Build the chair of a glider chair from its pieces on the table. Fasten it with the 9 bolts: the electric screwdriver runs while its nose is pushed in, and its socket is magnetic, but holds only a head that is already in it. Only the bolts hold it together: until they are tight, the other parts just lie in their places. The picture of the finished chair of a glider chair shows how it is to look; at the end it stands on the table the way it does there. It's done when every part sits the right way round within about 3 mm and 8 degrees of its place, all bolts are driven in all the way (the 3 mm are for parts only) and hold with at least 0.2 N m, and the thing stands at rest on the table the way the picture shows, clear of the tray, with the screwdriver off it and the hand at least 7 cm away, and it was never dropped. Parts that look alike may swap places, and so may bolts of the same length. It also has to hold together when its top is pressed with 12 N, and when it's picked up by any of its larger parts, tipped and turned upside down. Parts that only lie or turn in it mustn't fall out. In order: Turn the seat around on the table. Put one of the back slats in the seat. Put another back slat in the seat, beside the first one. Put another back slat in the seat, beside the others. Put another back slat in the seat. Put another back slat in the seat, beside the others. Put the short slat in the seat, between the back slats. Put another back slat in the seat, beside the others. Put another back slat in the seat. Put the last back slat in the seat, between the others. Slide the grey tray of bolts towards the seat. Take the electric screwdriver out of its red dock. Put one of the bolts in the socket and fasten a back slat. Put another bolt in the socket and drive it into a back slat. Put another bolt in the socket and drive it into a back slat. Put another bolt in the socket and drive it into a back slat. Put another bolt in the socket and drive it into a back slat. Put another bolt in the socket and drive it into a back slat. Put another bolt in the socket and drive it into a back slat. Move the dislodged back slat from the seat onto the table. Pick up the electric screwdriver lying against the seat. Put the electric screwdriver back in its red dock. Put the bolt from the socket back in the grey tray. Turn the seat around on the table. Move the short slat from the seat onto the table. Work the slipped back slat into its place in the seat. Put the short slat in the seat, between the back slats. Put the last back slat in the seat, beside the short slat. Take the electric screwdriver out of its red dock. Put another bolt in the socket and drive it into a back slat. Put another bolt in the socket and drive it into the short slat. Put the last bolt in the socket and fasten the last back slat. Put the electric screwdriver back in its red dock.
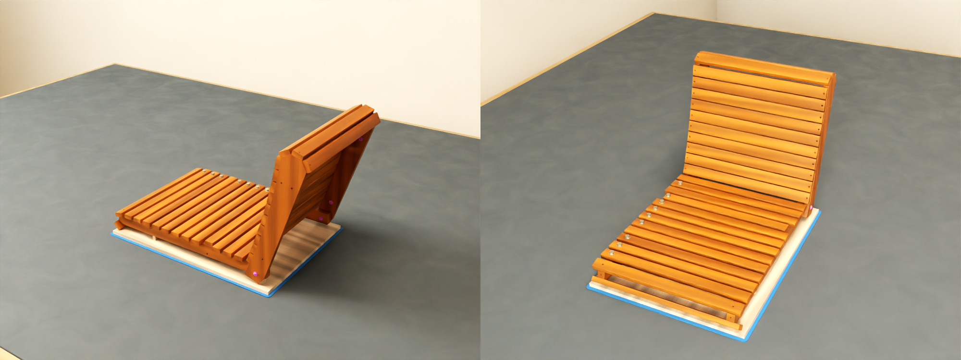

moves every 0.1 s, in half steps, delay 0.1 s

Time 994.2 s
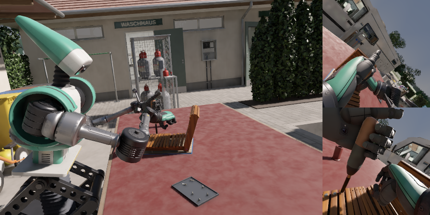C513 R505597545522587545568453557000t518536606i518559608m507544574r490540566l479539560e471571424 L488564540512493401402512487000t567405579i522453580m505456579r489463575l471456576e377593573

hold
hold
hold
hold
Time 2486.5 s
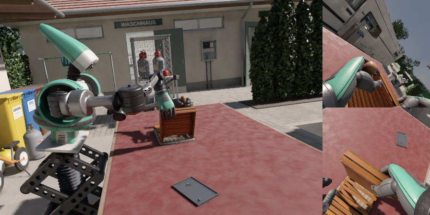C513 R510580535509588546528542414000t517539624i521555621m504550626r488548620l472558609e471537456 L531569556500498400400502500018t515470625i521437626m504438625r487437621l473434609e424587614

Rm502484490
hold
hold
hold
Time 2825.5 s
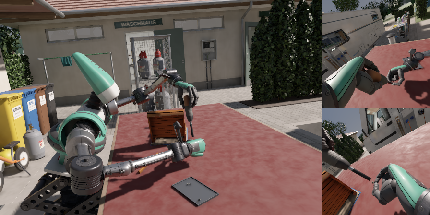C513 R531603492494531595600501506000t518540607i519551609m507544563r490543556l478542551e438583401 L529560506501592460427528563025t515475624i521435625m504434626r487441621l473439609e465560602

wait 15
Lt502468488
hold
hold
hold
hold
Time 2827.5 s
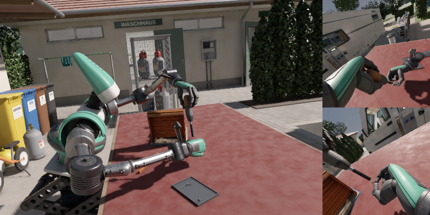C513 R531603492494531595600501506000t518540607i519551609m507544563r490543556l478542551e438583401 L529560506501592460427528563025t515474624i521435625m504434626r487441621l473439609e465560602

Rt503516490
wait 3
Ri505482484
hold
R499504494
R498514484497498501500i505482484
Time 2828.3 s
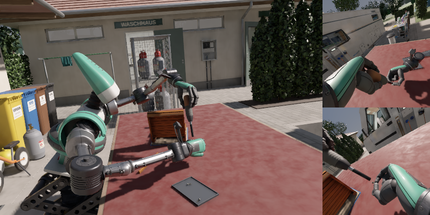C513 R531603492494531595600501506000t518540607i519551608m507544563r490543556l478542551e438583401 L529560506501592460427528563025t515474624i521435625m504434626r487441621l473439609e465560602

R498520467489496498500
R498518448482494495500
R497512428474492492500
R494508415467488493500
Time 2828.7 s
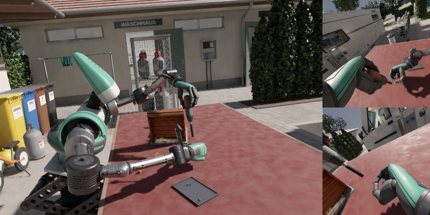C513 R531607484492539592600500509000t518540607i519551608m507544563r490543556l478542551e436582400 L529560506501592460427528563025t515474624i521435625m504434626r487441621l473439609e465560602

R492508406463488490500
R491508404461486491500
R491508404459486490500 Lt503468488
R491506404459486490500
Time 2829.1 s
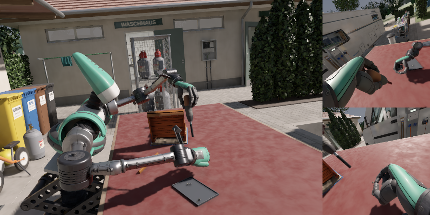C513 R529609465487562578598497518000t518540607i519551608m507544563r490543556l478542551e431577398 L529560506501592460427528563025t515474624i521435625m504434626r487441621l473439609e465560602

R491508404461486491500
R491506404461486491500
R491508411462488492500
R490508417465488491500
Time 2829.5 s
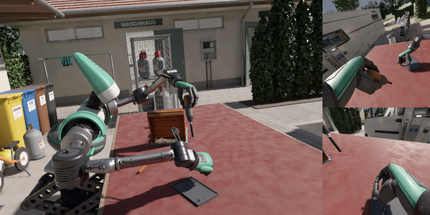C513 R528612445486581557596497528000t518540607i519551608m507544563r490543556l478542551e429574397 L529560506501592460427528563025t515474624i521435625m504434626r487441621l473439609e465560602

R492508425468490491500
R493508433471490493500
R496510445476492494500
R496512455481494497500
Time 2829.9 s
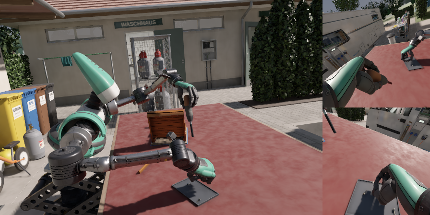C513 R526614429487592537594499535000t518540607i519551608m507544563r490543556l478542551e427572397 L529560506501592460427528563025t515474624i521435625m504434626r487441621l473439609e465560602

R498516467485496497500
R498518482
R497516493497498498500
hold
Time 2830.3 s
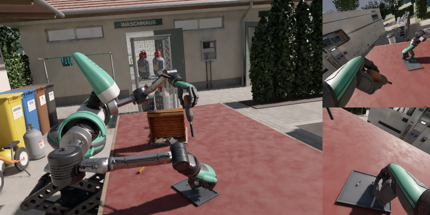C513 R526618423488595529593500537000t518540607i519551608m507544563r490543556l478542551e426572397 L529560506501592460427528563025t515474624i521435625m504434626r487441621l473439609e465560602

hold
hold
Rt502516490
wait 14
R498502499
R498506499
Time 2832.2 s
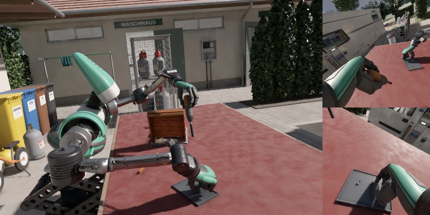C513 R526619423488595529593500538000t518540607i519551608m507544563r490543556l478542551e426572397 L529560506501592460427528563025t515474624i521435625m504434626r487441621l473439609e465560602

R498510499
R497510501
R497508501
R499504502
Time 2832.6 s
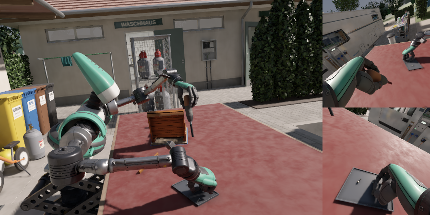C513 R525621423488595529593500538000t518540607i519551608m507544563r490543556l478542551e426572397 L529560506501592460427528563025t515474624i521435625m504434626r487441621l473439609e465560602

R500502500
R500502500
R498504499
R497504501
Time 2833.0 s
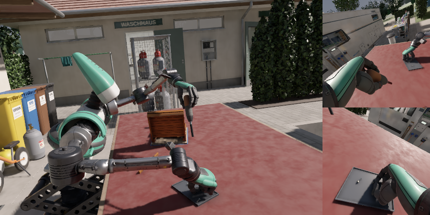C513 R526621423488595529593500538000t518540607i519551608m507544563r490543556l478542551e426572397 L529560506501592460427528563025t515474624i521435625m504434626r487441621l473439609e465560602

R498498499
hold
R500498500 Lm501512495
R499498502
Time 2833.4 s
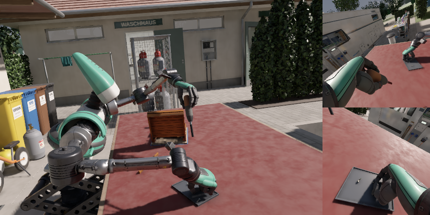C513 R526621423488595529593500538000t518540606i519551608m507544563r490543556l478542551e426572397 L529560506501592460427528563025t515474624i521435625m504434626r487441621l473439609e465560602

hold
Lt504468488
hold
hold
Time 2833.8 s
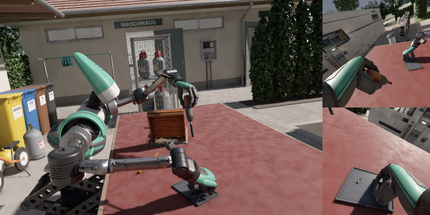C513 R526621423488595529593500538000t518540607i519551608m507544563r490543556l478542551e426572397 L529560506501592460427528563025t515474624i521435625m504434626r487441621l473439609e465560602

R497496501t501509495i503489492 Lt503468488
Rt500501499i500499499
Rt500499500i500501500
R500498500t500498500i500502500
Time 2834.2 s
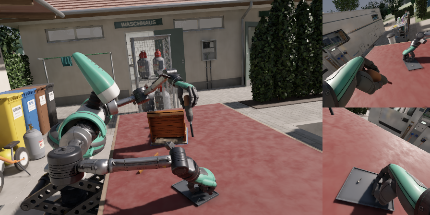C513 R525621423488595529593500538000t518539607i519551608m507544563r490543556l478542551e426572397 L529560506501592460427528563025t515474624i521435625m504434626r487441621l473439609e465560602

Rt500497500i500503500
Rt500495500i499507500m500499502r500499502l500499501
Rt500498500i499505500m500499506r500497503
Rm500498507r500497505l501498505
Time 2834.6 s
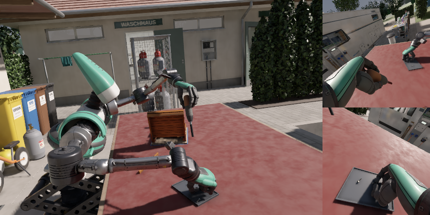C513 R525621423488595529593500538000t518536606i519556608m507544564r490542557l478541552e426572397 L529560506501592460427528563025t515474624i521435625m504434626r487441621l473439609e465560602

Rm499499507r500499506l501499504
Rm499501506r500500505
Rr500499503l500500502
Rm500501502r500500502
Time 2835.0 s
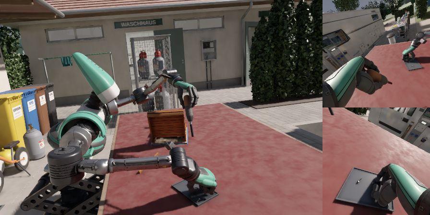C513 R525621423488595529593500538000t518536607i518558608m506543572r490540563l479540556e426572397 L529560506501592460427528563025t515474624i521435625m504434626r487441621l473439609e465560602

Rm500500501r500500502l500500502
Rm500500501
Rl500500502
Rr500500501
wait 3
R500492500
R500482500
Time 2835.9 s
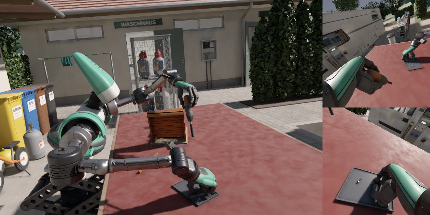C513 R525621423488595529593500538000t518536607i518558608m506543574r490540566l478539559e426572397 L529560506501592460427528563025t515474624i521435625m504434626r487441621l473439609e465560602

R503470488 Lt502468488
R509462472
R515458462
R515460462 Lt503468488
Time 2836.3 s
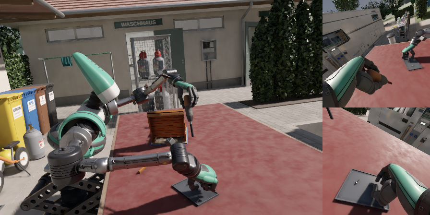C513 R526616421488595529593500538000t518536607i518558608m506543574r490540566l478539559e427572397 L529560506501592460427528563025t515474624i521435625m504434626r487441621l473439609e465560602

R509472475
R503486488
hold
hold
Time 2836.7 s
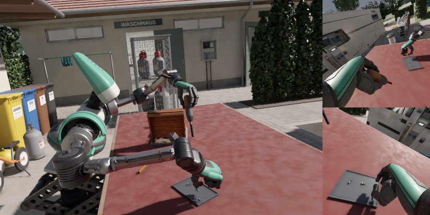C513 R529610415488595529593500538000t518536607i518558608m506543574r490540566l478539559e430574398 L529560506501592460427528563025t514474624i521435625m504434626r487441621l473439609e465560602

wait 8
Lt504468488
hold
hold
hold
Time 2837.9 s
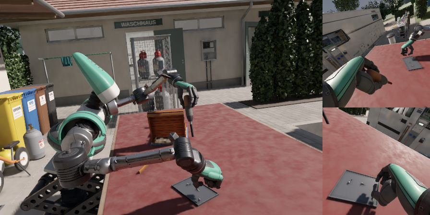C513 R529611415488595529593500538000t518536607i518558608m506543574r490540566l478539559e430574398 L529560506501592460427528563025t515474624i521435625m504434626r487441621l473439609e465560602

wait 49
Lt503468488
hold
hold
hold
hold
hold
hold
hold
hold
hold
hold
hold
hold
hold
hold
hold
hold
hold
hold
Lm501512496
hold
hold
Lm501512495
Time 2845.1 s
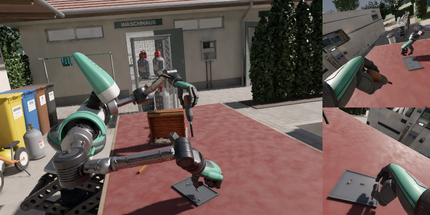C513 R529611415488595529593500538000t518536607i518558608m506543574r490540566l478539559e430574398 L529560506501592460427528563025t515474624i521435625m504433626r487441621l473439609e465560602

hold
hold
hold
hold
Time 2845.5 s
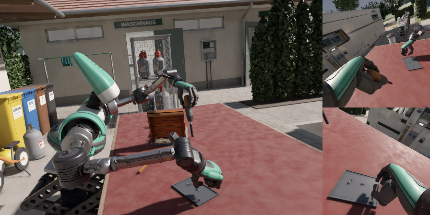C513 R529611415488595529593500538000t518536607i518558608m506543574r490540566l478539559e430574398 L529560506501592460427528563025t515474624i521435625m504434626r487441621l473439609e465560602

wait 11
L499496502
L505486508500498500500
L511474519502496501500
L520462535504494501500
L528456552507492500500
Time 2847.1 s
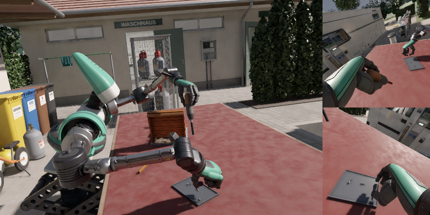C513 R529611415488595529593500538000t518536607i518558608m506543574r490540566l478539559e430574398 L531558508501592461426527562025t515474624i521435625m504434626r487441621l473439609e465559601

L528452571509488501500
L524454587511484502500
L512456599511480502500
L501460604512480500500e474470540
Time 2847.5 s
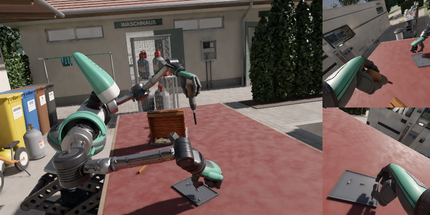C513 R529611415488595529593500538000t518536607i518558608m506543574r490540566l478539559e430574398 L536549523503594467421522557025t515474624i521435625m504434626r487441621l473439609e463554602

L495466607512478503500
L492468607512478503500
L485474607511478505500
L480478607509478504500e464484548
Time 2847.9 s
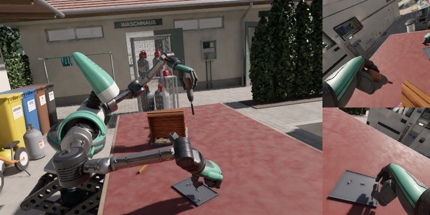C513 R529611415488595529593500538000t518536607i518558608m506543574r490540566l478539559e430574398 L536543545506597475413517545025t515474624i521435625m504433626r487441621l473439609e458549610

L474482605509476504500
L467484605511476505500
L460484601511476505500
L454490599509476504500
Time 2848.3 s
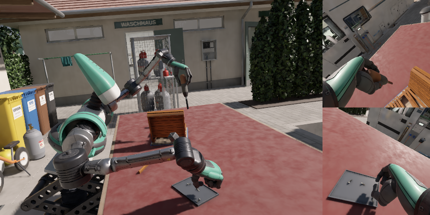C513 R529610415488595529593500538000t518536607i518558608m506543574r490540566l478539559e430575398 L531540566506598482406512531025t515474624i521435625m504433626r487441621l473439609e451547620

L451496597508474505500e450500551
L448498598507474507500t504468488
L445500595507474507500m501513495
L441508593507474507500
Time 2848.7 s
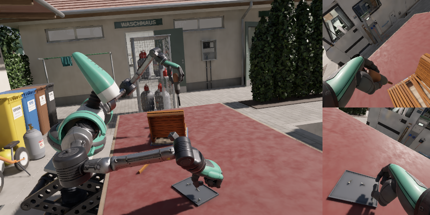C513 R529610415488595529593500538000t518536607i518558608m506543574r490540566l478539559e430574398 L521540586506599489401507514025t514474624i521435625m504433626r487441621l473439609e441547631

L441510590506474506500
L439512586506474506500e440514540
L437516581506474506500t505468488
L440520573505476508500
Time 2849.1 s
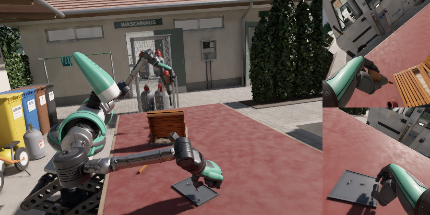C513 R529611415488595529593500538000t518536607i518558608m506543574r490540566l478539559e430574398 L509543604504600493400503496025t514474624i521435625m504433626r487441621l473439609e430551640

L448526564503480507500
L457532555503482507500
L467534543502486504500
L476534530502490504500
